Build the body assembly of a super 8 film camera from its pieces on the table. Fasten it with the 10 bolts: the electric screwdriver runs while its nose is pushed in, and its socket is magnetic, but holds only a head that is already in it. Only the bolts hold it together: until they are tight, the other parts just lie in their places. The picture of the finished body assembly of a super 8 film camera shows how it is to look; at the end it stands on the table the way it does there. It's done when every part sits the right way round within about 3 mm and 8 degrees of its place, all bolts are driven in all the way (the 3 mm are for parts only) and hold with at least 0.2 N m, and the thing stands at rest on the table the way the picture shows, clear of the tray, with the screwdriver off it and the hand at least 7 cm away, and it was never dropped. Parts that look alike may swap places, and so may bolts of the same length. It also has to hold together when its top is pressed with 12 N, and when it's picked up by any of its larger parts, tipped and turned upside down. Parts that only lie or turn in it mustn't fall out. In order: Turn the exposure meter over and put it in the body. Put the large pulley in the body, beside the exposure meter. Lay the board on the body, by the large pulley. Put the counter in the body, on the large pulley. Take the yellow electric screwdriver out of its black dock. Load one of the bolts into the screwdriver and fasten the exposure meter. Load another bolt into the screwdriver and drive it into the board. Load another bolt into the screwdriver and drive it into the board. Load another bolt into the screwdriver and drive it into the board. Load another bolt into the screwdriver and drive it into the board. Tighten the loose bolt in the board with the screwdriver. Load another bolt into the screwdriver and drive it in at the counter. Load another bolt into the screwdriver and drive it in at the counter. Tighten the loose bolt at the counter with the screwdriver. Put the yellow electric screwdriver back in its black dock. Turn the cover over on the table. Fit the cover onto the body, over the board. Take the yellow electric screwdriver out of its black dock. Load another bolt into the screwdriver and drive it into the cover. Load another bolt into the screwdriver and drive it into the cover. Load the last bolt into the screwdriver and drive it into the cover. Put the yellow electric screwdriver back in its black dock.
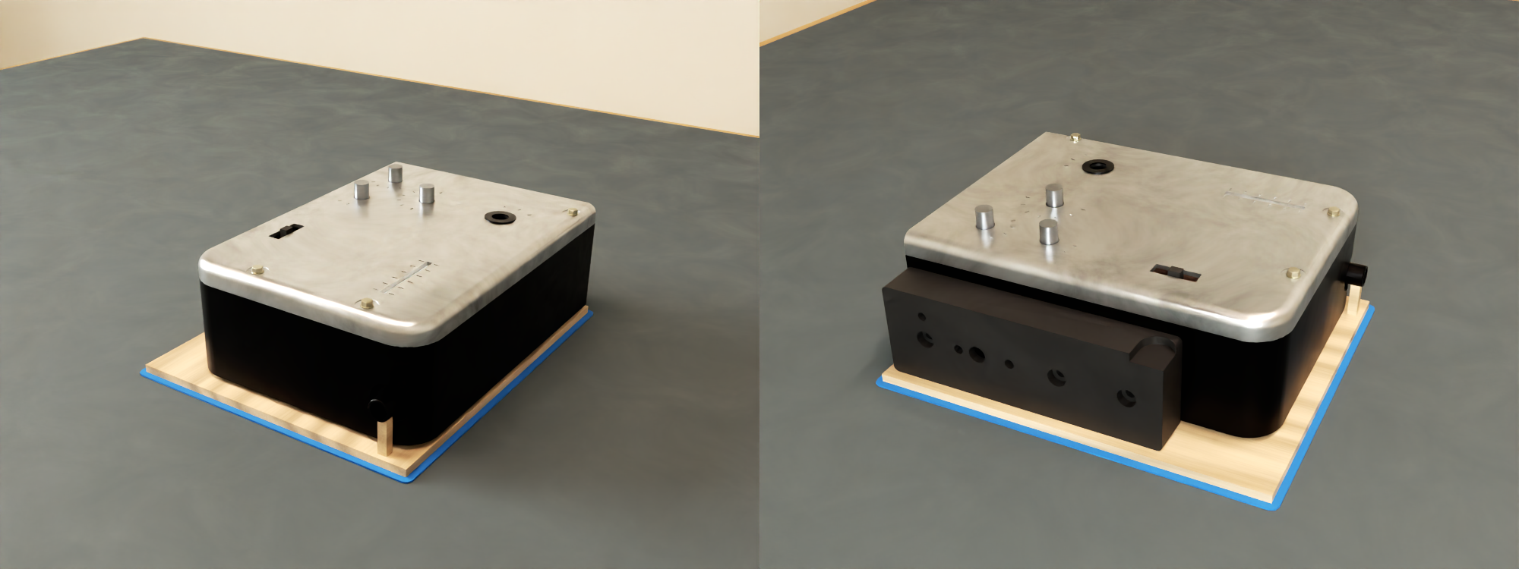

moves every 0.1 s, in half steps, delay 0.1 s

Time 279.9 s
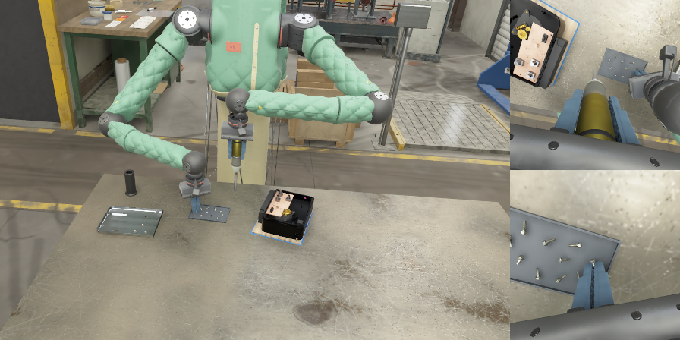C531 R455761602500600500407500463002e359709684 L494698600498600501400498505034e616650624

R504488503498498498500
R512476502498492489500
R520466501497484479500
R528460501494474464500
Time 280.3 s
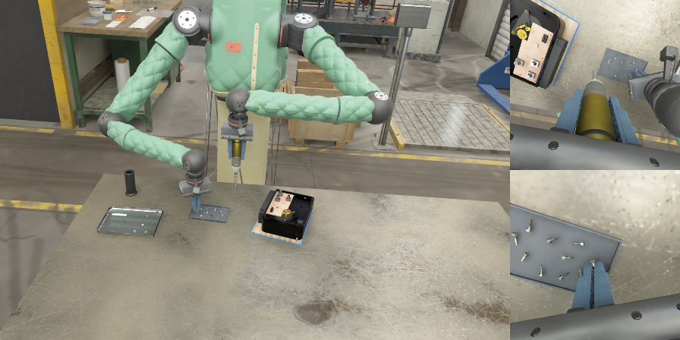C531 R456759602503600499408503460002e358709684 L494698600498600501400498505034e616650624

R539458498489464454500
R545462497485458447500e484506534
R549470498479456442500
R549474498476458439500
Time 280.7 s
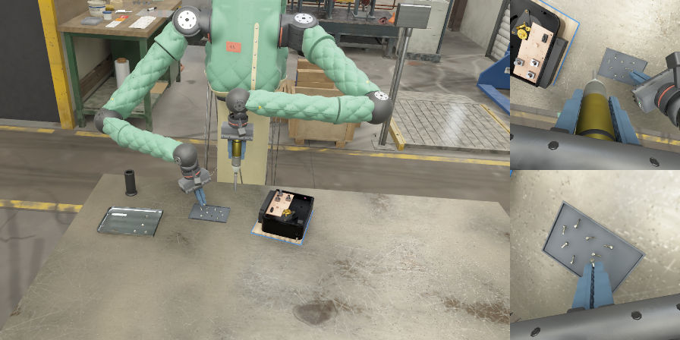C531 R463751601533594497425525439002e353708690 L494698600498600501400498505034e616650624

R547474496470460438500
R545476495466466439500
R545476495462468439500
R545476497459472440500e545558546
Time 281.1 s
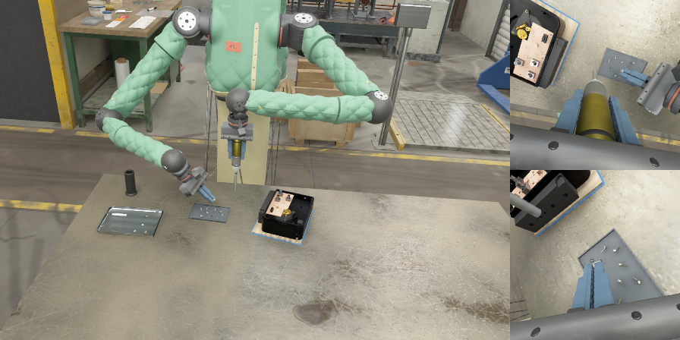C531 R473746600571571495460534415002e352711699 L494698600498600501400498505034e616650624

R543474497457476442500
R543476499457482444500
R541476497460486451500
R541482499468490460500
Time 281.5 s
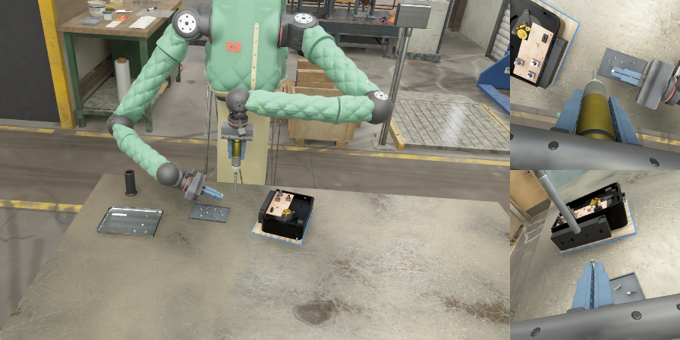C531 R482741599594534494487517402002e361723709 L494698600498600501400498505034e616650624

R535486498478494472500
R526494500488498486500
R520496501
R512496502
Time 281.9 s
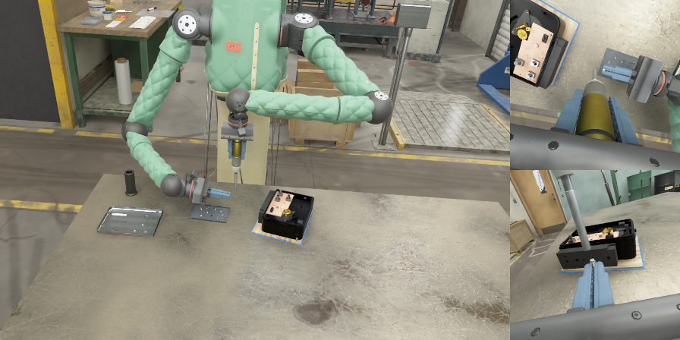C531 R489739598599512495494502400002e374732713 L494698600498600501400498505034e616650624

hold
hold
hold
R502498502
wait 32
R502498502500500500509
R506498503
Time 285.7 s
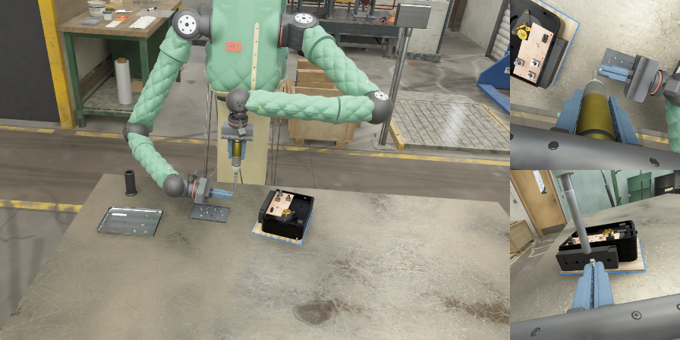C531 R490739598599512495494501400002e375732713 L494698600498600501400498505034e616650624

R509498506
R513496508
R515494509
R511494506
